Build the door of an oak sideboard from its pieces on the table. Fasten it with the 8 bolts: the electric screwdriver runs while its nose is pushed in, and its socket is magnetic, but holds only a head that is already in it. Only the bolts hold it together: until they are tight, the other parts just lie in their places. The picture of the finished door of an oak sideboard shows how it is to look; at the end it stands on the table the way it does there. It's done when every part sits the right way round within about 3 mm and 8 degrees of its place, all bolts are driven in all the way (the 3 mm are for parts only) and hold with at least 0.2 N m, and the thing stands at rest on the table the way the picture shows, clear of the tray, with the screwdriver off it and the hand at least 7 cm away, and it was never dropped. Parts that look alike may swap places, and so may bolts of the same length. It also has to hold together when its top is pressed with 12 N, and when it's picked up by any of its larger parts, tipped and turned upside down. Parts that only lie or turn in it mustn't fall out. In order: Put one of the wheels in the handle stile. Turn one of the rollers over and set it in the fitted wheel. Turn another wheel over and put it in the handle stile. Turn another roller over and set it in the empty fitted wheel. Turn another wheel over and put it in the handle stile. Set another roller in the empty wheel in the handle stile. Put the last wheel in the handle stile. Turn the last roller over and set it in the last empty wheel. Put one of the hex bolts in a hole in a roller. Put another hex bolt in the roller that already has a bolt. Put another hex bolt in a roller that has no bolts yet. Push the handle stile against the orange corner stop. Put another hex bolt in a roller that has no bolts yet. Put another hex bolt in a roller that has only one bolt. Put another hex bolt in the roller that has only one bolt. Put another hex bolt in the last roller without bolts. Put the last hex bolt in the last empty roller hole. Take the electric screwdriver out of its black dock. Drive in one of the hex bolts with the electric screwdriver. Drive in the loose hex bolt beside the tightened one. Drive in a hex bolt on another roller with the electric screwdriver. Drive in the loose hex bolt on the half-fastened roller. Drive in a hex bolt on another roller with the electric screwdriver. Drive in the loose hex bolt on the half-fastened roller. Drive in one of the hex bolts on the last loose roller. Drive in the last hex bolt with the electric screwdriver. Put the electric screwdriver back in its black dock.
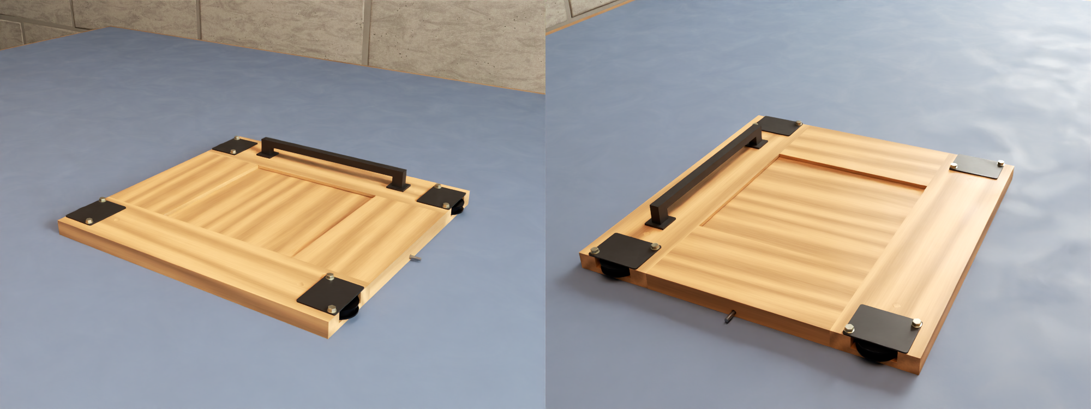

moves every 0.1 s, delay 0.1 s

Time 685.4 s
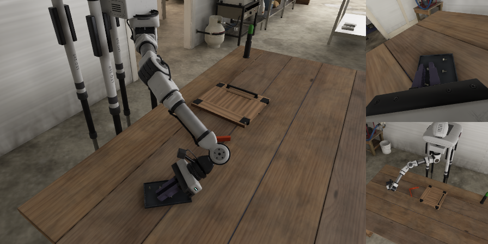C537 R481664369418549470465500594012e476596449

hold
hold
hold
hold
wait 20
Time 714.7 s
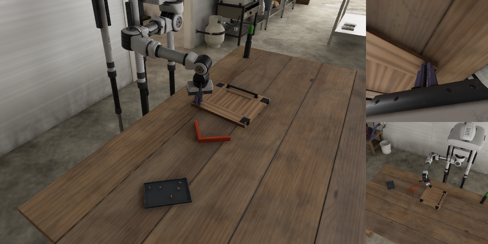C537 R520662502494597523403500477005e444593530

R502501500500477500500
R501501500500478500500
R501502500499480500500
R500502500499487499500
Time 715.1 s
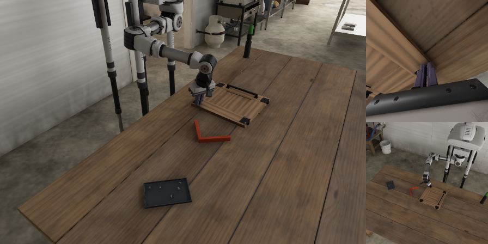C537 R520662502487597521415500447005e447592529

R500502500500494499500
hold
hold
hold
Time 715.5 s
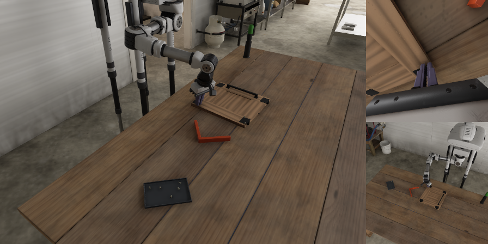C537 R520662502486597520420500440005e448592529

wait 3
R500502500499502500500
R500502499499508500500
R499502499500515500500
R499502499500520500500
R499502499500521500500
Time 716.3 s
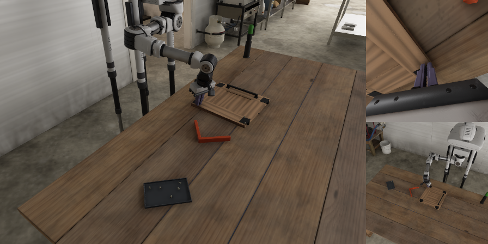C537 R520662502489597521413500451005e446592529

R499502500499521500500
R499502500499522500500
R499502500500522500500
R499502499500521501500
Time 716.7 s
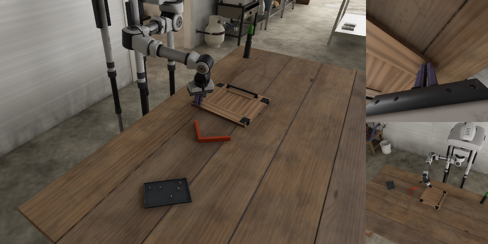C537 R520662502495597523402500479005e443592531

R500502499500521501500
R500502499500521500500
R500502499499521500500
R499502499499521500500
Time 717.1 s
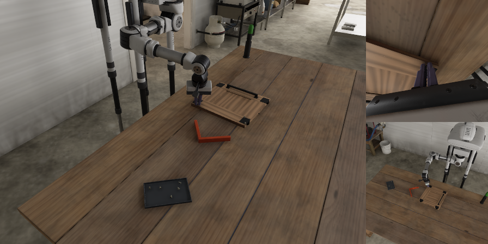C537 R519662502501597525400500503005e441593532

R499502499499522500500
R500502499500522500500
R500502500500521500500e491504506
R500502500499521500500
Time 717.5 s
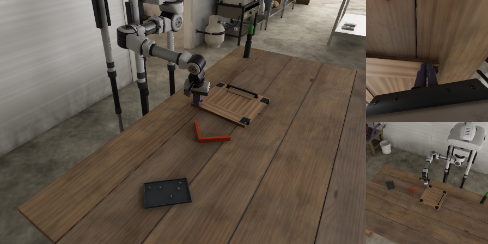C537 R519662502508597523406500535005e437593535

R500502500499522500500
R500502500500522501500
R500502500500521500500
R500502500500521500500
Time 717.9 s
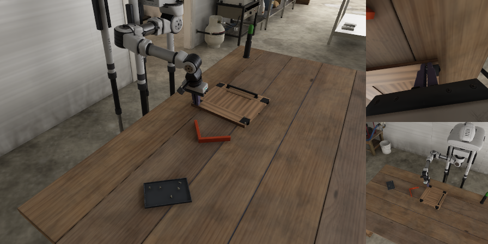C537 R519662502514597519421499561005e433592537

R500502500500522500500
R501502500500522500500e492501505
R501502500500521500500
R501502500500521500500
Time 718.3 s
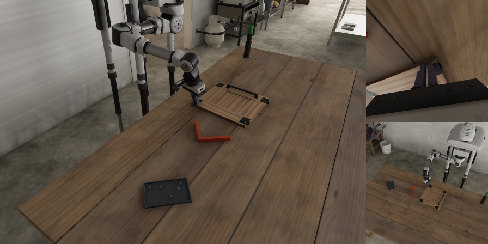C537 R518662502519597514441499581005e430592540

R501502500500522500500
R501502500500522500500
R502502500500521500500
R502502500500521500500
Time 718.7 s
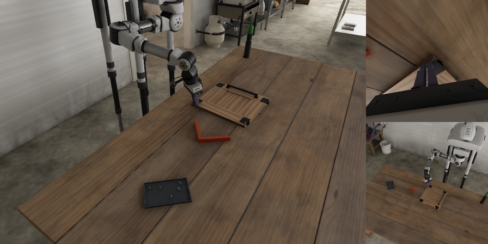C537 R518662503522597508467499594005e427590542

R502502499500521500500
R501502499500521500500
R501501499499514500500
R501500500
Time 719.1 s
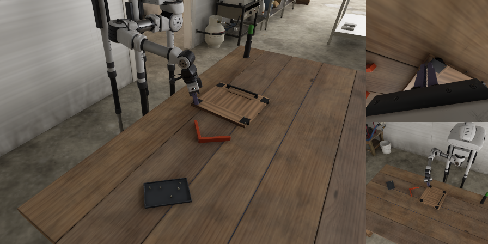C537 R518662503523597502494499600005e426588543

R501499499500502499500
R501498499
hold
R501498500
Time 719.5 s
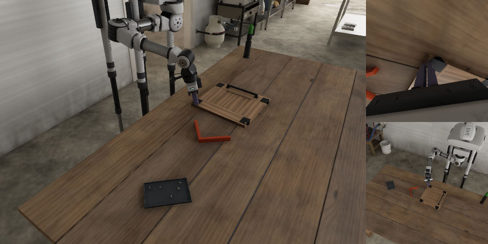C537 R518662503523597501497499600005e426588543

hold
hold
hold
hold
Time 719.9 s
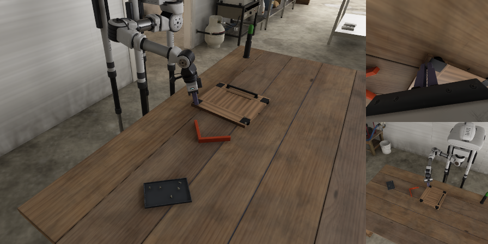C537 R518662503523597501497500600005e426588543

hold
hold
hold
R500499500
R500501500500500500514
